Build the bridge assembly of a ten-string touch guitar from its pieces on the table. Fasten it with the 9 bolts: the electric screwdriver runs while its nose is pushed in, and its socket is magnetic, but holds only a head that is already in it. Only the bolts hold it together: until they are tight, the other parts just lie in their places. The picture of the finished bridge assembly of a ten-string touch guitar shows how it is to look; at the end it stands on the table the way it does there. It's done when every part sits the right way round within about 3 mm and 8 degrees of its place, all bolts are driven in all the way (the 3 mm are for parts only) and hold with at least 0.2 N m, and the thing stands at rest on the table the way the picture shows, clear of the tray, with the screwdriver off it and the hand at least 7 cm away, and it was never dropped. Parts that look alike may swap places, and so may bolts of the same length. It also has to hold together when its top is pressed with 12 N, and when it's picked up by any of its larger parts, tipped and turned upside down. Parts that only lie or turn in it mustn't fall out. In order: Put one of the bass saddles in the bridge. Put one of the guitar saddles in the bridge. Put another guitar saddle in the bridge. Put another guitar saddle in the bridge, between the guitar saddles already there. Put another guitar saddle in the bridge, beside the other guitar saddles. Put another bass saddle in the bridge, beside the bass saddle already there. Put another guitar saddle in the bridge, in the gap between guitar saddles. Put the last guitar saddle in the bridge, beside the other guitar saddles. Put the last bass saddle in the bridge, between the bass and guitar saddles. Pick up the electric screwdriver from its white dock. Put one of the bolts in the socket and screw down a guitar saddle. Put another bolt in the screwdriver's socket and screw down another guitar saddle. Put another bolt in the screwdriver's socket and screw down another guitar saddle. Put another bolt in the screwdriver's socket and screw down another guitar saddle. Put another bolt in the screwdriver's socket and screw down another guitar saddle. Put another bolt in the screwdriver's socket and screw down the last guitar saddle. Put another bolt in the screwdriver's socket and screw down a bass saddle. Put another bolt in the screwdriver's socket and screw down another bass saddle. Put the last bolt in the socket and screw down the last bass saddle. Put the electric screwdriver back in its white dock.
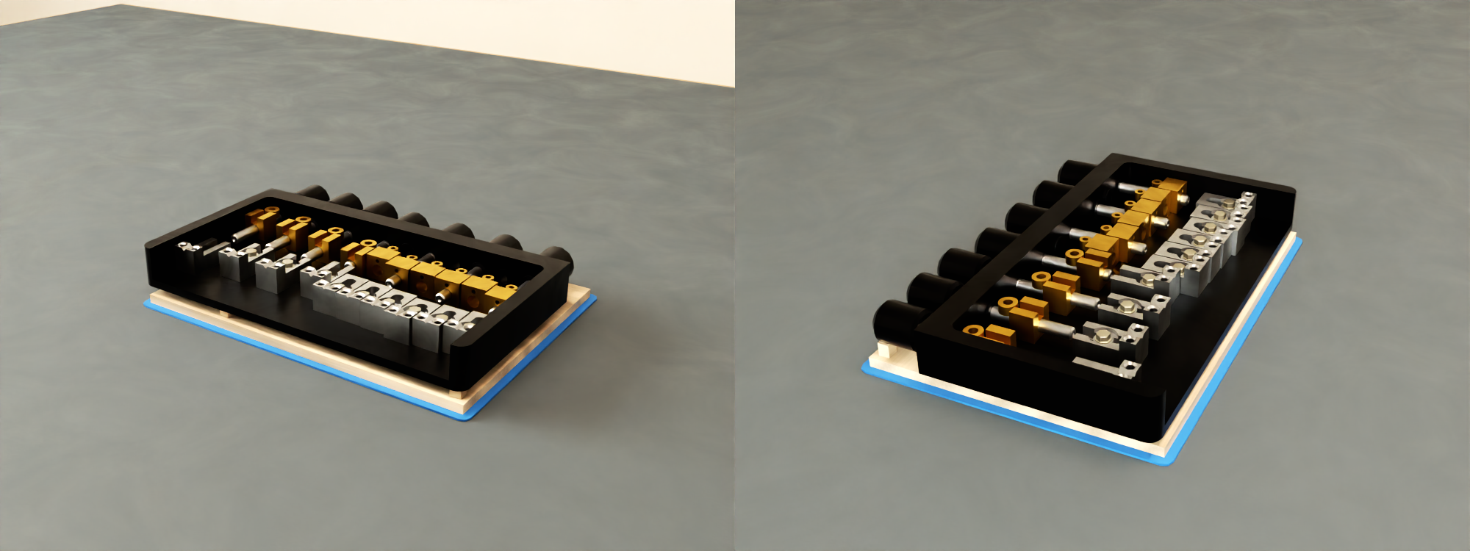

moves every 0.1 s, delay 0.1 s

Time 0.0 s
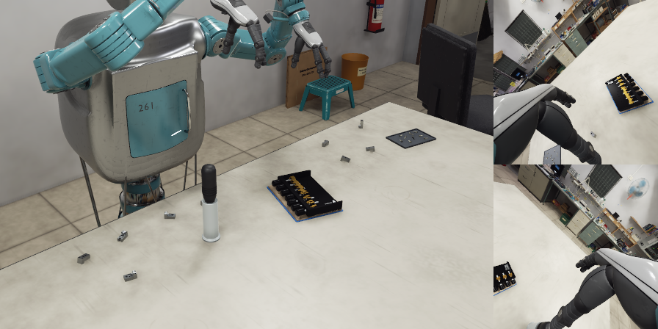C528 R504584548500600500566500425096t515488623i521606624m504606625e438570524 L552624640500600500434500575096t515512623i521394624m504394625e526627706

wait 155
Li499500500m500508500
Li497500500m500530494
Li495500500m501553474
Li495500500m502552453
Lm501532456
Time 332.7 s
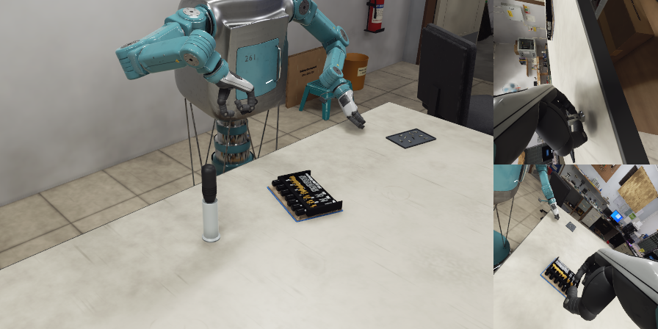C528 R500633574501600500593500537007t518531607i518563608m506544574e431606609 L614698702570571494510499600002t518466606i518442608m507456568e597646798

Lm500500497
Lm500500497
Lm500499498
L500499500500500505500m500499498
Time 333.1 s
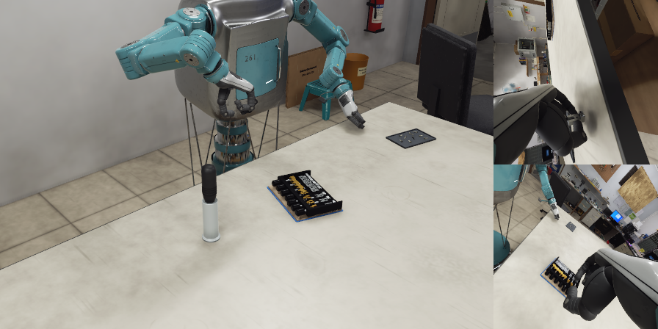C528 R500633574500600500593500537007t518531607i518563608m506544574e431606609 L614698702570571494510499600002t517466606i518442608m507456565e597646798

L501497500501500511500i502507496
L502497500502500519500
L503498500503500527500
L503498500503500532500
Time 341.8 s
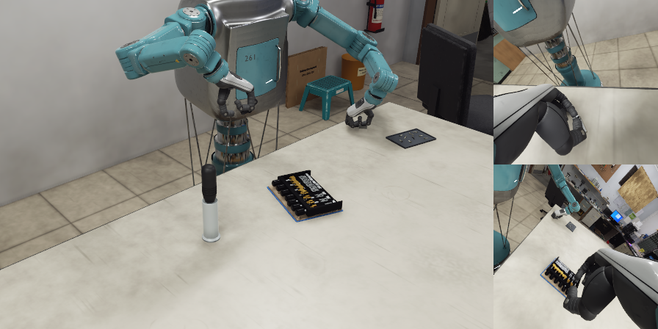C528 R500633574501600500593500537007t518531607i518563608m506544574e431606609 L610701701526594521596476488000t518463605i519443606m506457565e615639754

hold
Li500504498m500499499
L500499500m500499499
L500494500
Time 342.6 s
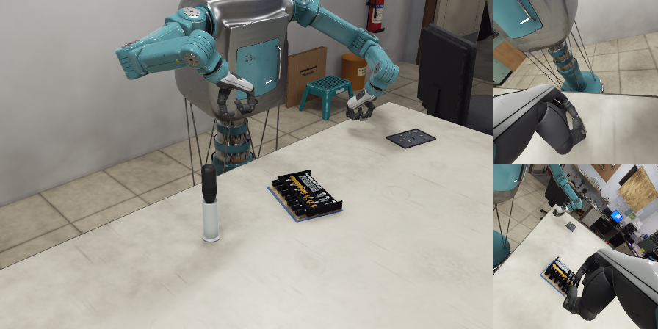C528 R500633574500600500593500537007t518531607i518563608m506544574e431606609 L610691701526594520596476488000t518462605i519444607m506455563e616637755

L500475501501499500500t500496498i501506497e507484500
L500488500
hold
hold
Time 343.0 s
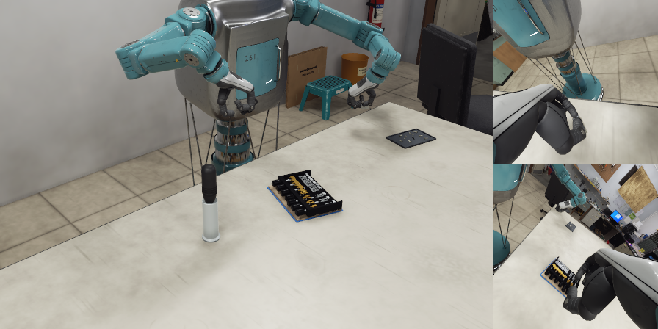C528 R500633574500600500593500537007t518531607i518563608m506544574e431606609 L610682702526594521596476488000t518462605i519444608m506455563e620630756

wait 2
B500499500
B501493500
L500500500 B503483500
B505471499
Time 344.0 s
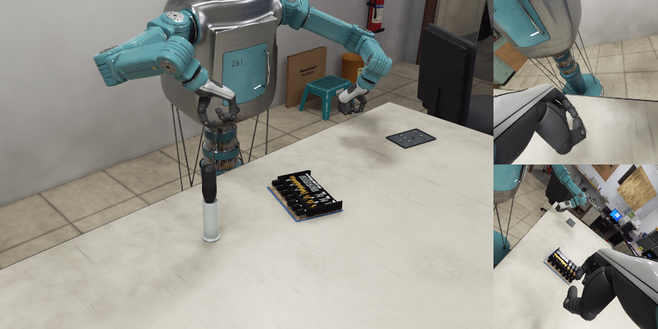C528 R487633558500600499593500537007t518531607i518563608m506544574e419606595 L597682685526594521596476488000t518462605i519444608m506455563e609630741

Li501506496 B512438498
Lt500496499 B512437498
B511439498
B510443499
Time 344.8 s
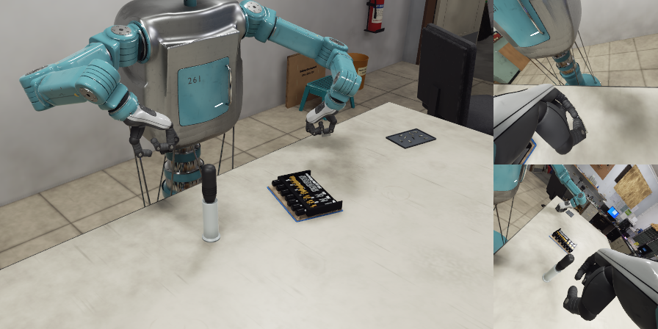C528 R454633518501600500593500536007t518531607i518563608m506544574e387606555 L566682644527594521596476487000t518462606i519444607m506455563e578630699

B502488499
hold
hold
hold
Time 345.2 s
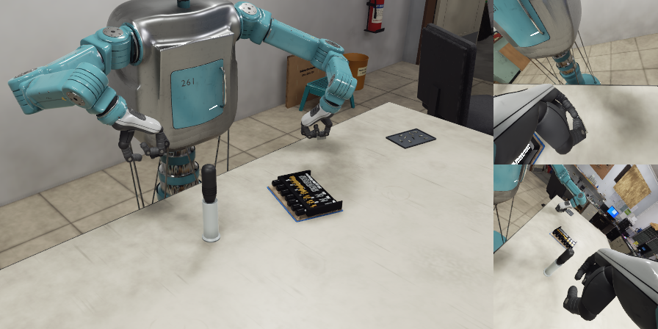C528 R451633514501600500593500536007t518531607i518563608m506544574e382606550 L563682640527594521596476486000t518462606i519444607m506455563e573630693

hold
hold
hold
hold
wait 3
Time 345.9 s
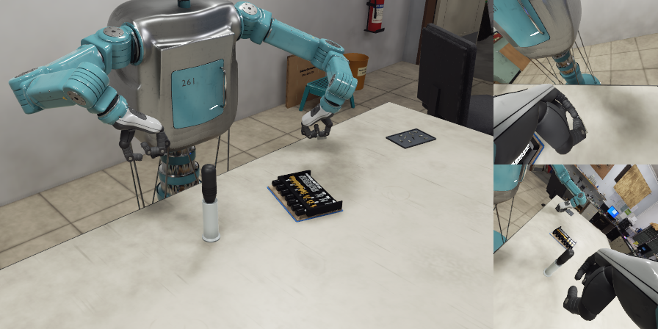C528 R451633514500600500593500536007t518531607i518563608m506544574e382606550 L563682640527594521596476487000t518462606i519444607m506455563e573630694

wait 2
L500500499500499500500
L500498496500492500500
L500495491500483499500
L500493485501475498500
L500493481501470498500
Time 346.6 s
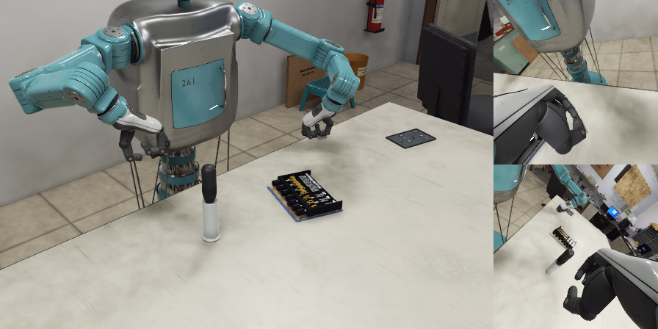C528 R451633514500600500593500536007t518531607i518563608m506544574e382606550 L563680638524594526597475503000t518462606i519444607m506455563e573630693

L500494480500468498500
L500495481500468499500
L500496481501467499500
L500497480501467499500
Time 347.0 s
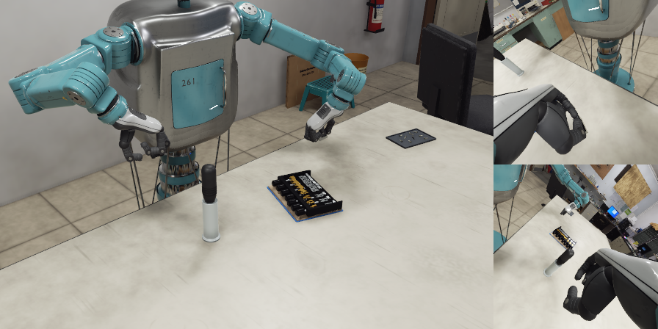C528 R451633514500600500593500536007t518531607i518563608m506544574e382606550 L563678630511593535584472546000t518462606i519444607m506455563e573630692

L501498480501467498500
L501498480502467499500
L501498480502468499500e501498499
L501499480502468499500
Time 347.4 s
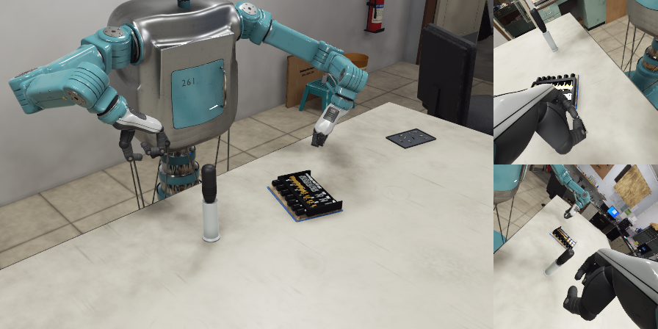C528 R451633514500600500593500536007t518531607i518563608m506544574e382606550 L563677622494592540552469579000t518462606i519444607m506455563e573631691

L501501481501467499500
L500502481501467500500
L500502481501467500500
L500502480501467500500
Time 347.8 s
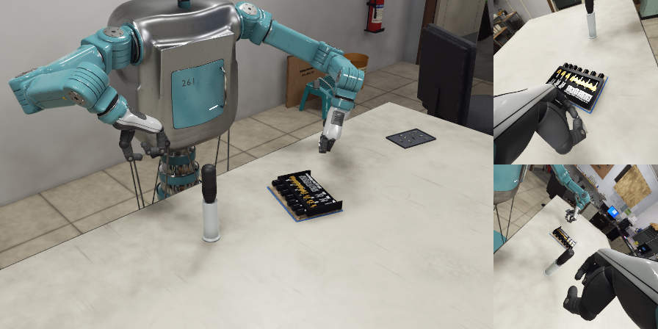C528 R451633514500600500593500536007t518531607i518563608m506544574e382606550 L562677614477591535510466594000t518462606i519444607m506455563e573631691

L500503482502467501500
L500503483502467501500
L500504483501467501500
L500504483501467501500
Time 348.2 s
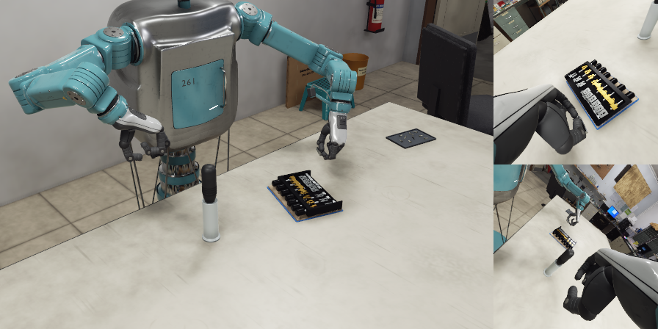C528 R451633514500600500593500536007t518531607i518563608m506544574e382606550 L562678606461590522465464586000t518462606i519444607m506455563e571633688

L500505483501467501500
L499505483501467502500
L499506483501467502500e494506487
L499508483501467501500
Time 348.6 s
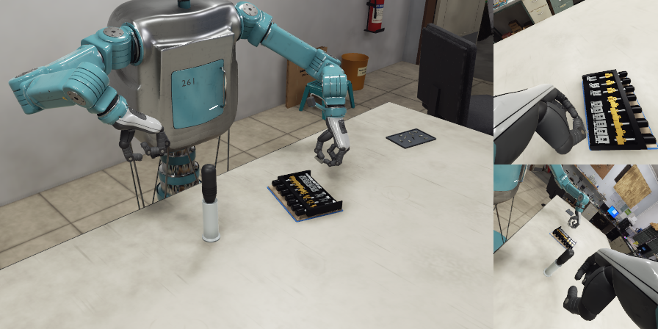C528 R451633514500600500593500536007t518531607i518563608m506544574e382606550 L561680598453588503430461560000t518462606i519444607m506455563e569636684

L499509484500467501500
L498509486500467502500
L498510486500467502500
L497511485500467502500
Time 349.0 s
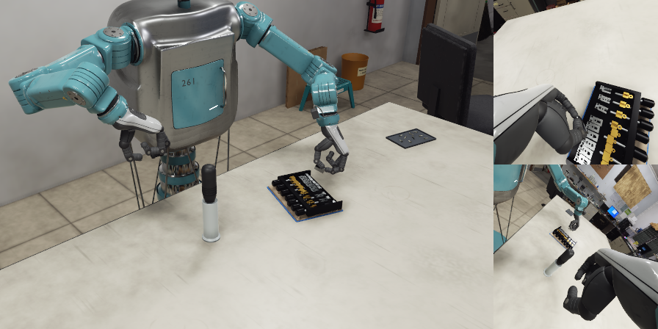C528 R451633514500600500593500536007t518531607i518563608m506544574e382606550 L560684591454587483412459525000t518462606i519445607m506455563e565640678

L497513485500467502500
L497513487499468501500e484508480
L498511490499474501500
L498508493499481501500
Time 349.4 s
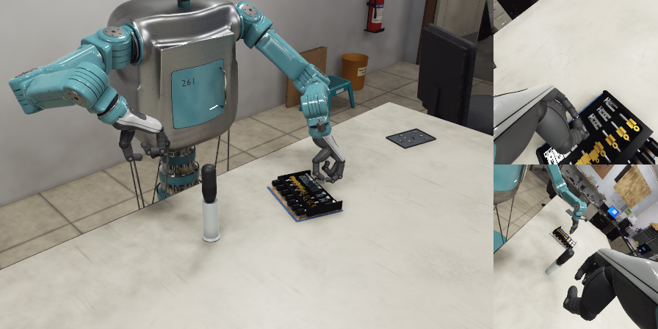C528 R451633514500600499593500536007t518531607i518563608m506544574e382606550 L559689584466586461413456478000t518462606i519445607m506455563e558644669

L499504496500490500500
hold
hold
L500500500500500500500
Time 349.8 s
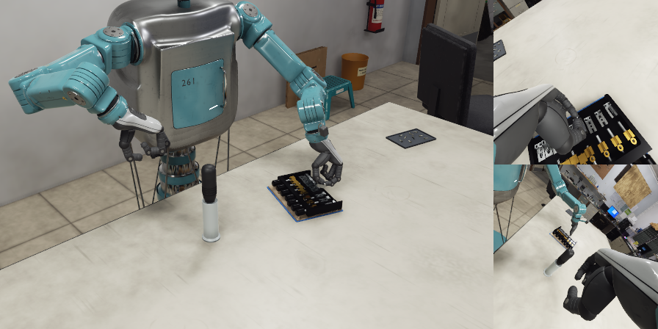C528 R451633514500600500593500536007t518531607i518563608m506544574e382606550 L559691582471586457417455467000t518462606i519445607m506455563e555646666

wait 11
L500501500
L499502499
L498504498
L499505499
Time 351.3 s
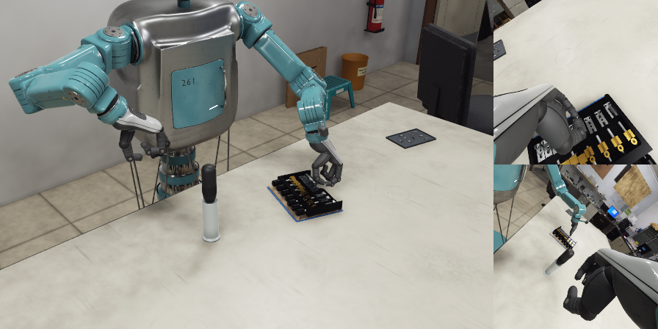C528 R451633514500600500593500536007t518531607i518563608m506544574e382606550 L559691582471586457417455467000t518462606i519445607m506455563e555646666

L500506500
L500507500
L500507500
L500507500501500498500
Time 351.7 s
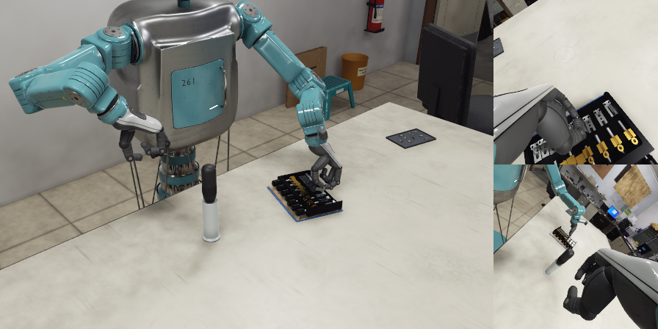C528 R451633514500600500593500536007t518531607i518563608m506544574e382606550 L558694581471585457417455467000t518462606i519445607m506455563e554647666

L500506500502500495500
L499504499503500492500
L499502499504500489500
L498501500505499489500
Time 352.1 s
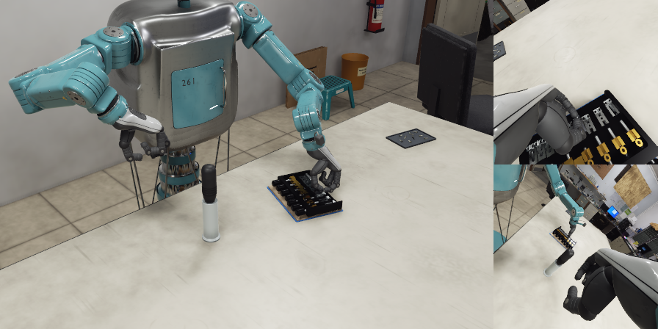C528 R451633514500600500593500536007t518531607i518563608m506544574e382606550 L559696581477588459414462466000t518462606i519445607m506455563e553647664

L499502500504499491500t500497499i501503499
L499502500502500495500t500499500i500501500
L500502500t500501500i500499500
Lt500502500i500498500
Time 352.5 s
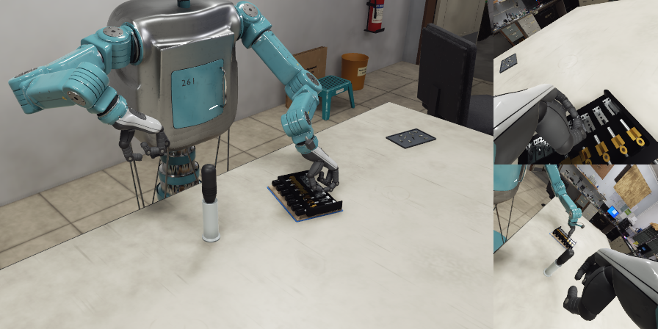C528 R451633514500600500593500536007t518531607i518563608m506544574e382606550 L559696581489592464410475464000t518463606i519445607m506455563e551647661

Lt500503500i500497500
hold
Lt500502501
Li499499500m500501503
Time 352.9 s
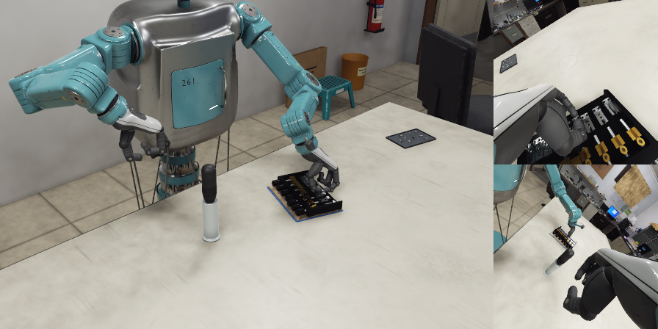C528 R451633514500600500593500536007t518531607i518563608m506544574e382606550 L559697581489593464410475464001t518465606i519442607m506455563e551647661

L500499500500500501500t499504501i499497500
L501499500499500503500
L501498500498500505500i500497500m500500504
Lm500500506
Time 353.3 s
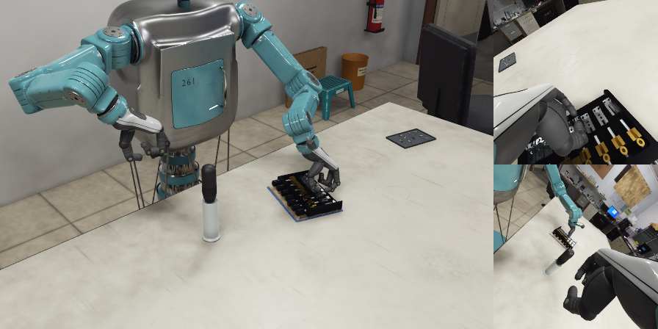C528 R451633514500600500593500536007t518531607i518563608m506544574e382606550 L559697581486592463411472464006t518469607i518439607m506456565e551647661

L500499500t500500499m500500506
Lm500500505
Lm500500503
hold
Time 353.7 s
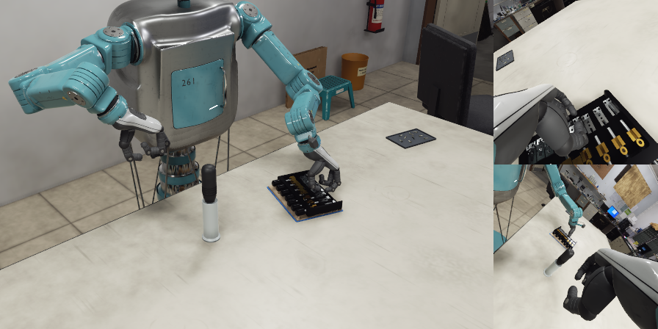C528 R451633514500600500593500536007t518531607i518563608m506544574e382606550 L559696581484591462412470465007t518469606i518438607m506456573e552647662

Lm500500501
Lm500500501
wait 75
L500499500
L500494501
L502487500e506493499
L511479495501502499500
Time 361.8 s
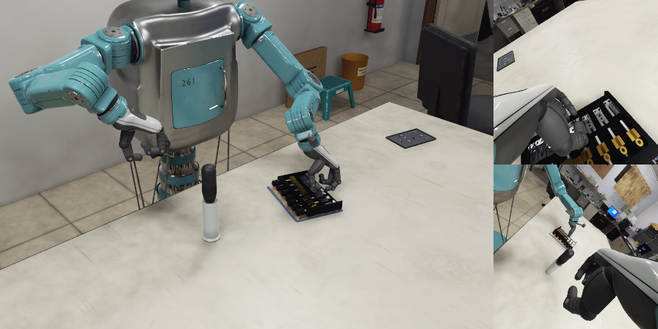C528 R451633514500600500593500536007t518531607i518563608m506544574e382606550 L559695581484591462411470465007t518469606i518438607m506457574e552647662

L521474490503504499500
L531471487504506499500
L536469487504507498500
L540468490504507497500
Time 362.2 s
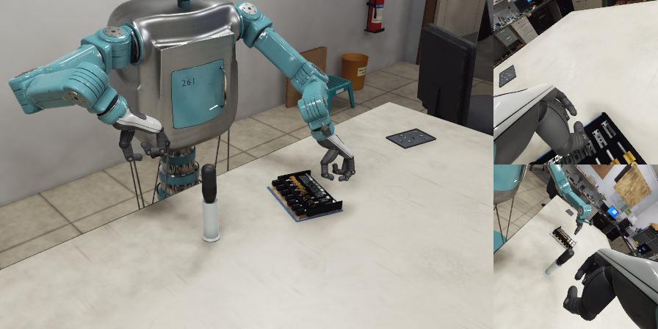C528 R451633514500600500593500536007t518531607i518563608m506544574e382606550 L569683577483593467409473469007t518469606i518438607m506457574e555639658

L541469494504507497500
L541470500504507497500
L541471506504507497500
L541473513504507497500
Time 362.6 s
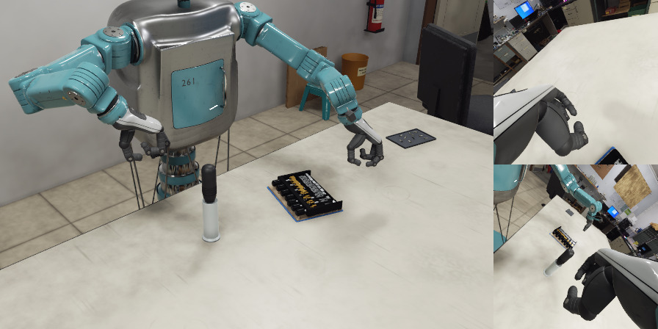C528 R451633514500600500593500536007t518531607i518563608m506544574e382606550 L586670576484595475405478478007t518469606i518438607m506457574e559628654

L540476519504507497500e516480512
L537479527504506497500
L532482534504506496500
L525487540504507496500
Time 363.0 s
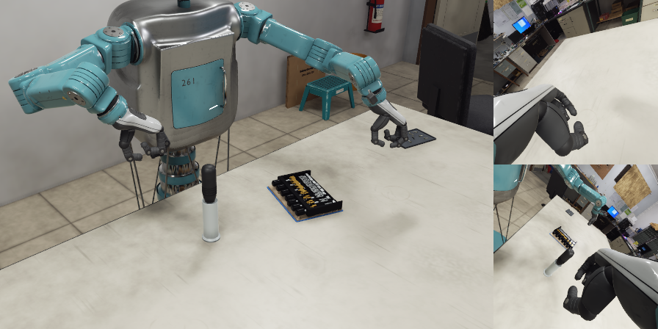C528 R451633514501600500593500536007t518531607i518563608m506544574e382606550 L603661586486597482402483486007t518469606i518438607m506457574e565620659

L520490545504507497500
L515493547504507497500
L510495548504507497500
L503498550504507497500e511499552
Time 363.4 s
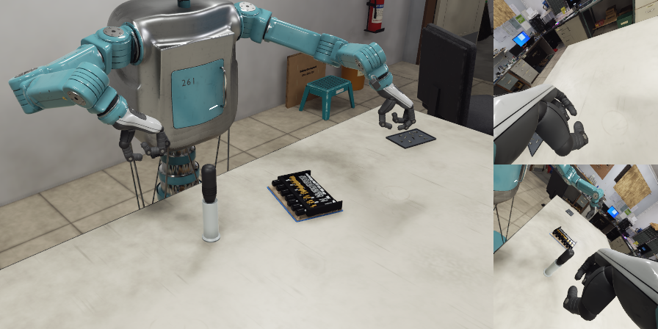C528 R451633514501600500593500536007t518531607i518563608m506544574e382606550 L611656605490599489401489496007t518469606i518438607m506457574e573620676

L498501551504507497500
L493504550504507497500
L490505549504507497500
L486506547504507497500
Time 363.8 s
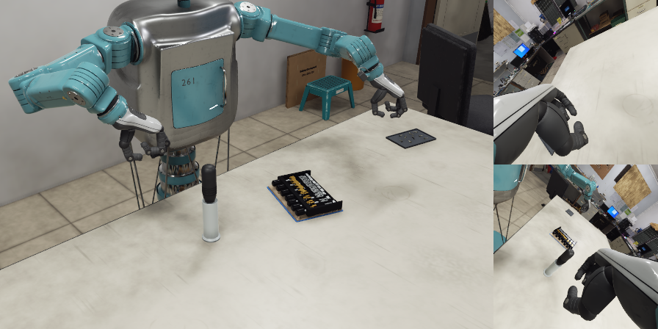C528 R451633514501600500593500536007t518531607i518563608m506544574e382606550 L610657624494600494400494505007t518469606i518438607m506457574e577620699

L484507543503506497500
L485507535502505498500
L488506525502504499500
L493503513
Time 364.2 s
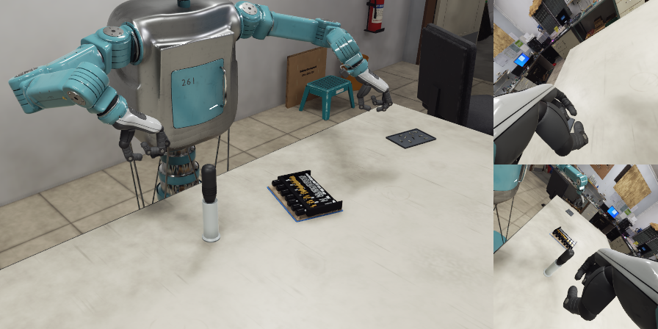C528 R451633514501600500593500536007t518531607i518563608m506544574e382606550 L604660644499600499401499514007t518469606i518438607m506457574e574617719

hold
L500500500500500500500
hold
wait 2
B500494500
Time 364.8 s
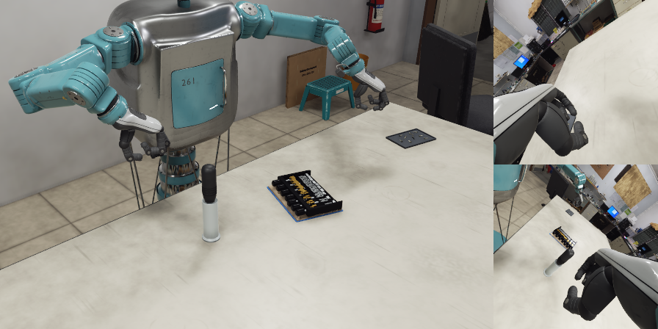C528 R451633514500600500593500536007t518531607i518563608m506544574e382606550 L603660646500600500401500516007t518469606i518438607m506457574e573616723

B499482500
B498466500
B497454500
B497448500
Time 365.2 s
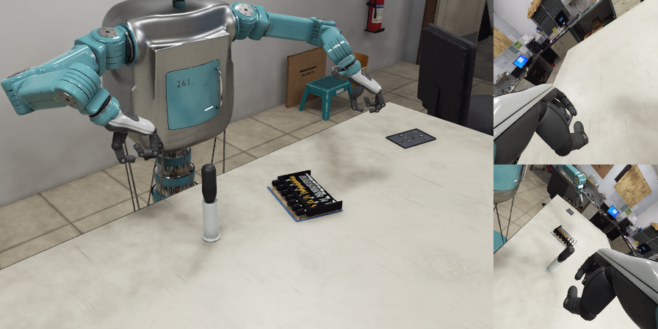C528 R445633510500600499593500536007t518531607i518563608m506544574e376606545 L597660642499600499401499516007t518469606i518438607m506457574e567616718

B497449500
L501501500 B497455500
B498466500
B499482500
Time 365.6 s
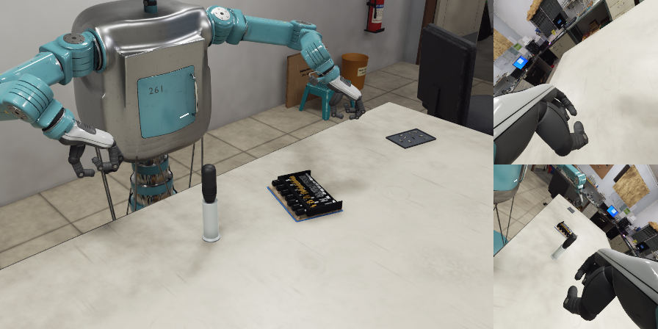C528 R427633496501600500593500536007t518531607i518563608m506544574e359606532 L579660627500600500401500516007t518469606i518438607m506457574e550616704

hold
hold
hold
hold
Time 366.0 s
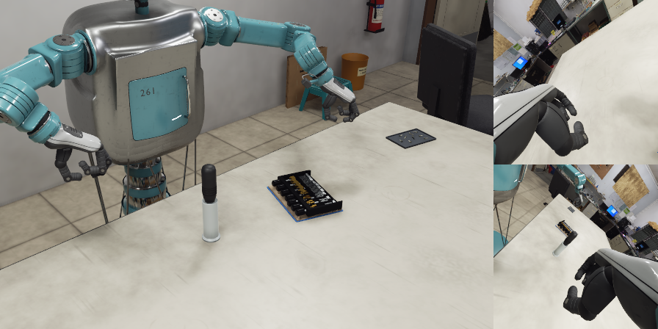C528 R424633493500600500593500536007t518531607i518563608m506544574e355606529 L576660625500600500401500516007t518469606i518438607m506457574e546616701

hold
hold
hold
hold
